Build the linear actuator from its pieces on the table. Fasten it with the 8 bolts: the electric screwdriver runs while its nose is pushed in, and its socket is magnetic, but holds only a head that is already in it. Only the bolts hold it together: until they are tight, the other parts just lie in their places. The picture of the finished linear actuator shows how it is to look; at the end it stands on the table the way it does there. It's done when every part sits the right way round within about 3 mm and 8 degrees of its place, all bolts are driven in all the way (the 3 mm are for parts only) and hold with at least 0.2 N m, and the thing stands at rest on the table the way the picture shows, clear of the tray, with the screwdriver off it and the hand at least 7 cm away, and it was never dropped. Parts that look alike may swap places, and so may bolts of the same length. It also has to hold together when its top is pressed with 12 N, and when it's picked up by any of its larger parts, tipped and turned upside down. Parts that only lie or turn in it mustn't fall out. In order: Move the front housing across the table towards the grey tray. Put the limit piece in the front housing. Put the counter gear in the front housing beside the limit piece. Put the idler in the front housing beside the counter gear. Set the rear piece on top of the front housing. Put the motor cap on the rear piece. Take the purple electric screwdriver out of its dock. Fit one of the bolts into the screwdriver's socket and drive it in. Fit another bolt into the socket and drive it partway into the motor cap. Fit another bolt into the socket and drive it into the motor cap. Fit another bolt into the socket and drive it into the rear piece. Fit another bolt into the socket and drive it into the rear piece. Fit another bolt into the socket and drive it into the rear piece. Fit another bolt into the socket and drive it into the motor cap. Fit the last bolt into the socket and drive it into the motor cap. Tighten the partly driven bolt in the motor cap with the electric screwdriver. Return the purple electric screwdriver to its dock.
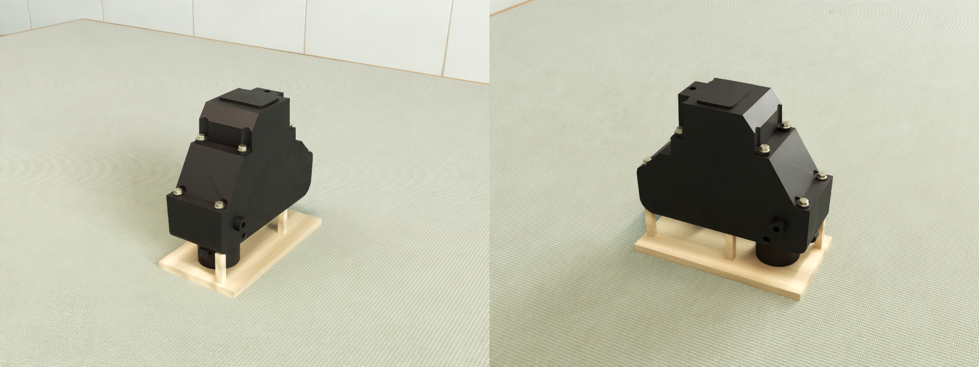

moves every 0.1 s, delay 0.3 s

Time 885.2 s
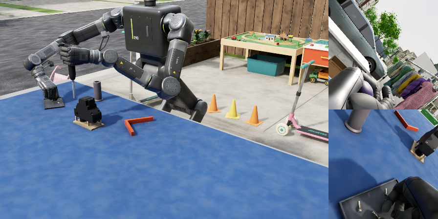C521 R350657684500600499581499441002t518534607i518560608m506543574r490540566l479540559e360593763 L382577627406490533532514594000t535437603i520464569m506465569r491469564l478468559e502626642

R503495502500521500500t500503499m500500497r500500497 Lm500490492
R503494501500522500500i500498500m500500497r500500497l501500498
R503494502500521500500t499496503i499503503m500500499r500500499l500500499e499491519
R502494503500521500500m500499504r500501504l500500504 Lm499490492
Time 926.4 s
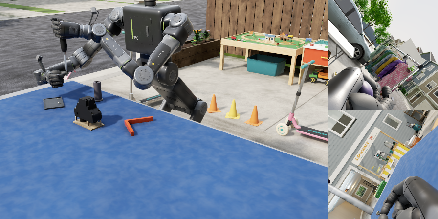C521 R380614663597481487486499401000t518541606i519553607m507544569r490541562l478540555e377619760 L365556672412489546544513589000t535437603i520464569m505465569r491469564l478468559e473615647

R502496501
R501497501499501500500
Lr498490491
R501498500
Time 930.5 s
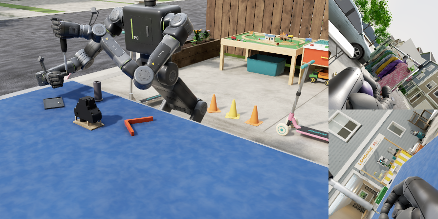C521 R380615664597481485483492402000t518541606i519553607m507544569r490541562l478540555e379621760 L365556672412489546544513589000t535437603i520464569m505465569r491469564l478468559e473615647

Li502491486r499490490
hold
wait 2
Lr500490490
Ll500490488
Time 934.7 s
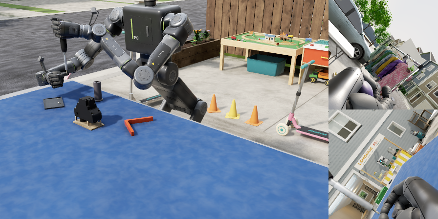C521 R380615664597481485483492402000t518541606i519553607m507544569r490541562l478540555e379621760 L365556672412489546544513589000t535437603i520464569m506465569r491469564l478468559e473615647

Lr499490490
Lm499490492
Ll500490488
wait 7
Lm500490492
hold
hold
hold
hold
Ll499490488
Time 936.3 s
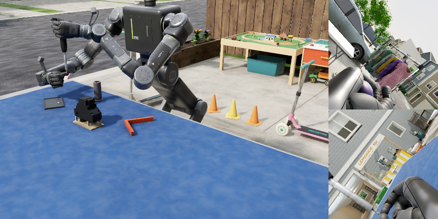C521 R380615664597481485483492402000t518541606i519553607m507544569r490541562l478540555e379621760 L365556672412489546544513589000t536437603i520464569m505465569r491469564l478468559e473615647

hold
hold
Li501490487
hold
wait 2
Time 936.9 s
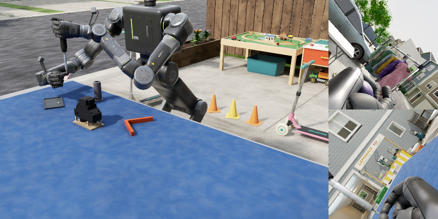C521 R380615664597481485483492402000t518541606i519553607m507544569r490541562l478540555e379621760 L365556672412489546544513589000t535437603i520464569m505465569r491469564l478468559e473615647

Lr498490490
hold
hold
Lr499490490
Lm501491492
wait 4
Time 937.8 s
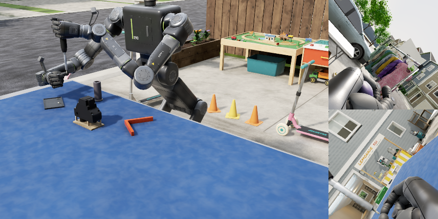C521 R380615664597481485483492402000t518541606i519553607m507544569r490541562l478540555e379621760 L365556672412489546544513589000t535437603i520464569m506465569r491469564l478468559e473615647

hold
Lm500490492
Lr500490490
hold
hold
Lm499491492
hold
Lr499490490
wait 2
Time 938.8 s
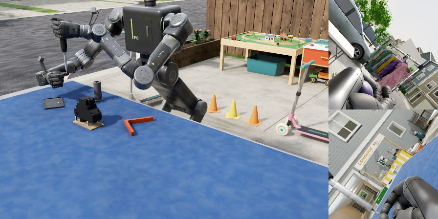C521 R380615664597481485483492402000t518541606i519553607m507544569r490541562l478540555e379621760 L365556672412489546544513589000t535437603i520464569m505465569r491469564l478468559e473615647

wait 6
Ll500490489
Lm500490492
hold
Li502491486
hold
hold
hold
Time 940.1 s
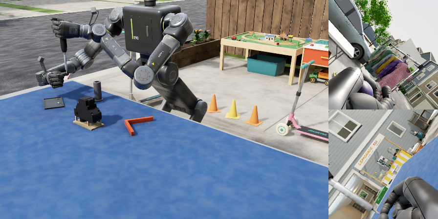C521 R380615664597481485483492402000t518541606i519553607m507544569r490541562l478540555e379621760 L365556672412489546544513589000t535437603i520464569m505465569r491469564l478468559e473615647

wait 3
Lm501491491
hold
hold
Ll499490489
Lm500490492
hold
Lr498490490
hold
Lm499490492
hold
hold
Lr499490490
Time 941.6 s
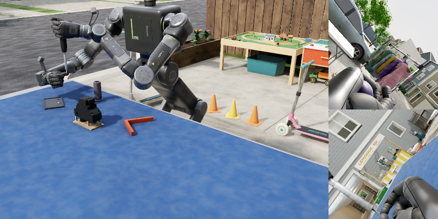C521 R380615664597481485483492402000t518541606i519553607m507544569r490541562l478540555e379621760 L365556672412489546544513589000t536437603i520464569m505465569r490469564l478468559e473615647

hold
hold
hold
Li501490487r500490490
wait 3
R500499500l500499501 L502496500m500491492
R497501500t500499500i500501500m500500502r500499502 L502492500
R494501499500500502500t500497501i500503501m500499504r500499503l500500502 L504490496l499490488
R491501495501499505500t500496501i499504501r500499503l500500502 L510493488499498499500
R493498489501499510500m499500502r500500502 L518498478499495499500e514501488
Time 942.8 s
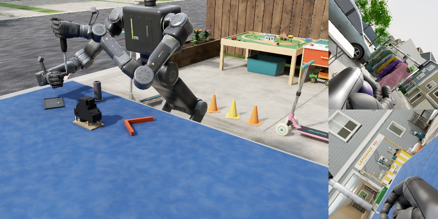C521 R380616664597481485483492402000t518541606i519553607m507544569r490541562l478540556e379621760 L365555672412489546544513589000t535437603i520464569m505465569r491469564l478468559e473615647

R499496482502498515500m499500501r500500502l500500502 L525503468500493499500
R505493478502498517500r500500501 L530506463500492500500e529509485
R507491476502498518500m500500501l501500501 L532510461499492500500
R508491476502498518500l501499501 L532511461499492500500m501490492r499490491e535510487
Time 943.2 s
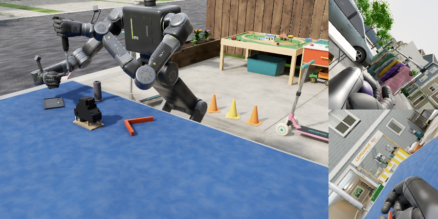C521 R376616661598490486485492401000t518537607i518557608m506543573r490540565l478540558e377618756 L369554666410490542541513590000t535437603i520464569m505465569r491469564l478468559e475614644

R507489476502498519500 L531511461499492499500l500490488
R507490476502498519500 L531510460500492499500e536507489
R507490477502498519500 L532510459500491500500e536505490
R508491476502498518500 L532510458500491500500
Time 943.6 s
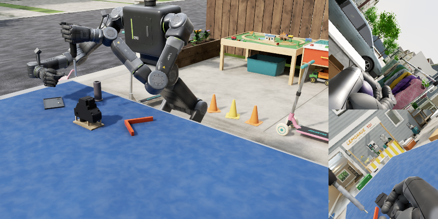C521 R379614652598514489490492401000t518537607i518557608m506543574r490540566l479539560e373612749 L381558649406490532530513594000t535437603i520464569m506465569r491469565l478468559e488619639

R508490475501499518500 L531510458499491499500
R509490475502499518500 L531509459499492499500m500491491e535501494
R509490475502498518500 L531509460499492499500e535500495
R509491476502498518500 L530510463500492500500e533501498
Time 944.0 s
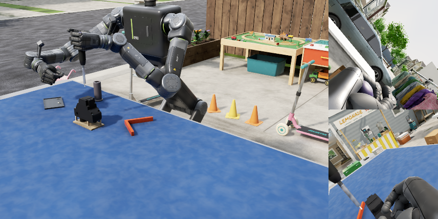C521 R381612642592538493495493400000t518537607i518557608m506543574r490540566l479539560e370604741 L393563632403490520519513597000t535437603i520464569m506465569r491469565l478468559e502621635

R508492476502498519500 L527513467500492500500m499490492
R507492476502498518500 L521517476500494500500e524505505
R507491476501498518500 L513520486499496499500r499490490
R508492477501498518500 L505522494
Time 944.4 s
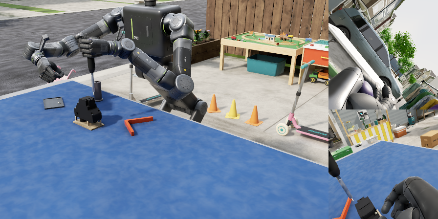C521 R383610632580560496499495400000t518537607i518557608m506543574r490540566l479539560e369596732 L404568615401490510508513599000t535437603i520464569m506465569r491469565l478468559e516622634

R508492478501498517500 L501522499
R507493481502499515500 L500520502
R505494487501499511500 L501515502e504507510
R504496493500500507500 L501509502
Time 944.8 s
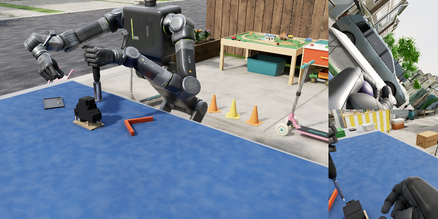C521 R386608622563578500503498400000t518537607i518557608m506543574r490540566l479539560e370587722 L409576609401490505504514599000t535437603i520464569m505465569r491469565l478468559e524625637

L500503501
Li502491486
hold
hold
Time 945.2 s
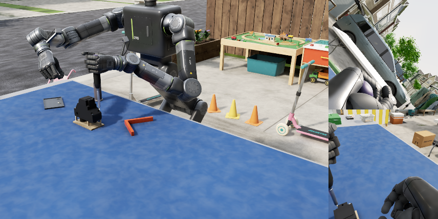C521 R387606617552585502504500400000t518537607i518557608m506543574r490540566l479539560e373581715 L409582610401490505504514599000t535437603i520464569m505465569r491469564l478468559e526629642

hold
Ll499490489
Lm500491491
hold
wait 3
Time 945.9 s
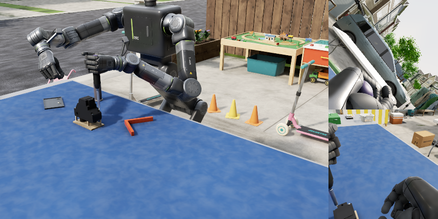C521 R387606617552586502504500400000t518537607i518557608m506543574r490540566l479539560e373581715 L409582610401490505503514599000t536437603i520464569m505465569r491469564l478468559e525629642

hold
Lm500490492
hold
Lr498490490
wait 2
Lr499490490
hold
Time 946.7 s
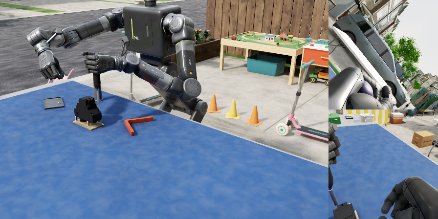C521 R387606617552586502504500400000t518537607i518557608m506543574r490540566l479539560e373581715 L409582610401490505503514599000t536437603i520464569m505465569r490469564l478468559e525629642

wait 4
Li501490487
Ll500490488
Lr500490490
hold
hold
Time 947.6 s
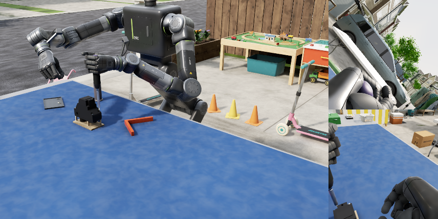C521 R387606617552586502504500400000t518537607i518557608m506543574r490540566l479539560e373581715 L409582610401490505503514599000t535437603i520464569m505465569r491469564l478468559e525629642

hold
hold
hold
Lr499490490
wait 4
Ll499490488
hold
L500499502
L500500504
L500501505
L500502504
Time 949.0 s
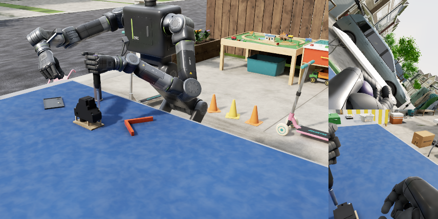C521 R387606617552586502504500400000t518537607i518557608m506543574r490540566l479539560e373581715 L409582610401490505503514599000t535437603i520464569m505465569r491469564l478468559e525629642

L500502503
L500501501
R500498501
hold
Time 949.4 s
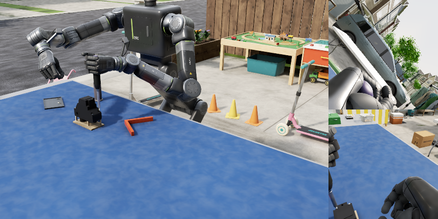C521 R387606617552586502504500400000t518537607i518557608m506543574r490540566l479539560e373581715 L409583611401490505503514599000t535437603i520464569m505465569r491469564l478468559e525629643

hold
L500498502
Le500498498
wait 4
Li502491487
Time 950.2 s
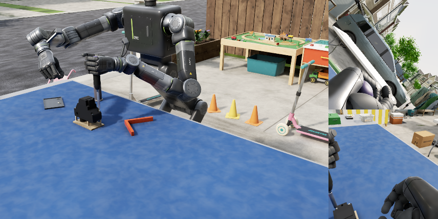C521 R387606617552586502504500400000t518537607i518557608m506543574r490540566l479539560e373581715 L409584611401490505504514599000t535437603i520464569m505465569r491469564l478468559e525630644

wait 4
Lr498490490
hold
hold
Lr499490490
hold
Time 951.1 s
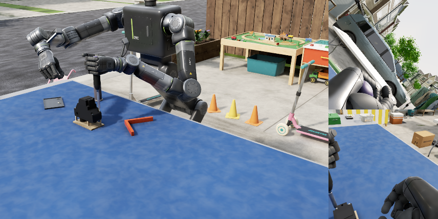C521 R387606617552586502504500400000t518537607i518557608m506543574r490540566l479539560e373581715 L409584611401490505503514599000t536437603i520464569m505465569r490469564l478468559e525630644

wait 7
Lr500490490
hold
hold
hold
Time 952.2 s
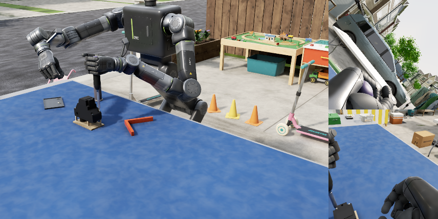C521 R387606617552586502504500400000t518537607i518557608m506543574r490540566l479539560e373581715 L409584611401490505504514599000t536437603i520464569m505465569r491469564l478468559e525630644

hold
Lr499490490l500490488
hold
Li501491486
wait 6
L500499501
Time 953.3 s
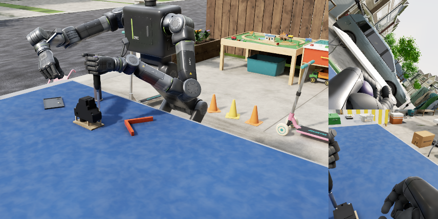C521 R387606617552586502504500400000t518537607i518557608m506543574r490540566l479539560e373581715 L409584611401490505504514599000t535437603i520464569m505465569r491469564l478468559e525630644

L500500501l499490489
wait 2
L501499502
L500499502
L500499502
L500499502
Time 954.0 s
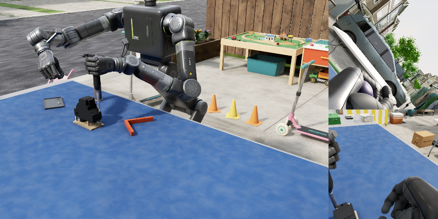C521 R387606617552586502504500400000t518537607i518557608m506543574r490540566l479539560e373581715 L409584611401490505504514599000t535437603i520464569m505465569r491469564l478468559e525630644

L500500502
L500501501i501490487
Le500500499
L500500501501500500500e500500499
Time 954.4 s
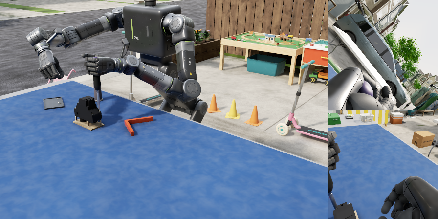C521 R387606617552586502504500400000t518537607i518557608m506543574r490540566l479539560e373581715 L409585611401490505503514599000t535437603i520464569m505465569r491469564l478468559e525630645

L500499502
L500499502
L500500502r498490490
hold
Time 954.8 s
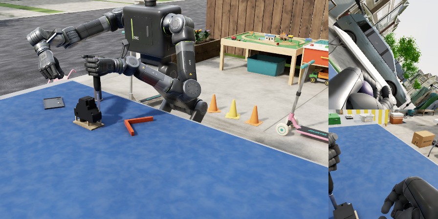C521 R387606617552586502504500400000t518537607i518557608m506543574r490540566l479539560e373581715 L409585611401490505503514599000t535437603i520464569m505465569r491469564l478468559e526631645

hold
L500499501r499490490l500490488
hold
Li502491487
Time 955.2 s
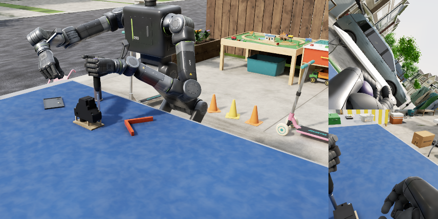C521 R387606617552586502504500400000t518537607i518557608m506543574r490540566l479539560e373581715 L409586611401490505504514599000t535437603i519464569m505465569r490469564l478468559e526631645

hold
hold
hold
Lr500490490
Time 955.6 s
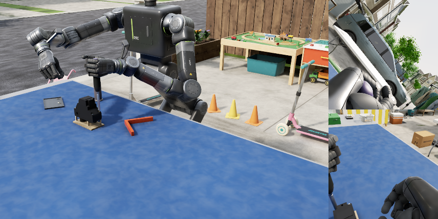C521 R387606617552586502504500400000t518537607i518557608m506543574r490540566l479539560e373581715 L409586611401490505504514599000t535437603i520464569m505465569r491469564l478468559e526631645

hold
hold
hold
hold
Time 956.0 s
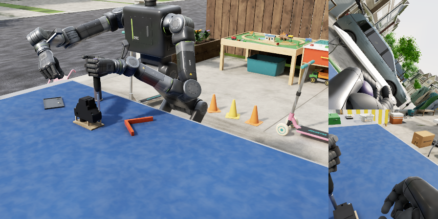C521 R387606617552586502504500400000t518537607i518557608m506543574r490540566l479539560e373581715 L409586611401490505504514599000t535437603i520464569m505465569r491469564l478468559e526631645

hold
hold
hold
hold
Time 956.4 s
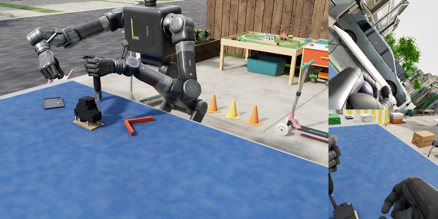C521 R387606617552586502504500400000t518537607i518557608m506543574r490540566l479539560e373581715 L409586611401490505504514599000t535437603i520464569m505465569r491469564l478468559e526631645

Lr499490490
hold
hold
hold
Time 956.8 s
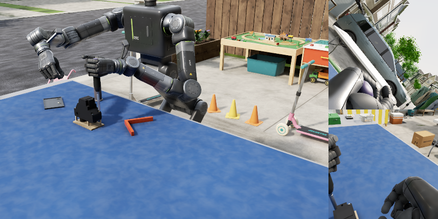C521 R387606617552586502504500400000t518537607i518557608m506543574r490540566l479539560e373581715 L409586611401490505504514599000t535437603i520464569m505465569r491469564l478468559e526631645

hold
hold
hold
hold
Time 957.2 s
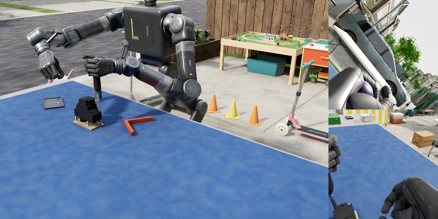C521 R387606617552586502504500400000t518537607i518557608m506543574r490540566l479539560e373581715 L409586611401490505504514599000t535437603i520464569m505465569r491469564l478468559e526631645

hold
Ll499491489
hold
hold
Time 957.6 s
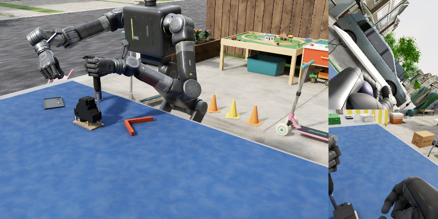C521 R387606617552586502504500400000t518537607i518557608m506543574r490540566l479539560e373581715 L409586611401490505504514599000t535437603i520464569m505465569r491469564l478468559e526631645

hold
hold
hold
hold
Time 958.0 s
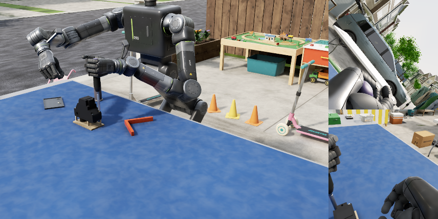C521 R387606617552586502504500400000t518537607i518557608m506543574r490540566l479539560e373581715 L409586611401490505504514599000t535437603i520464569m505465569r491469564l478468559e526631645

hold
Li501490487r498490491
hold
hold
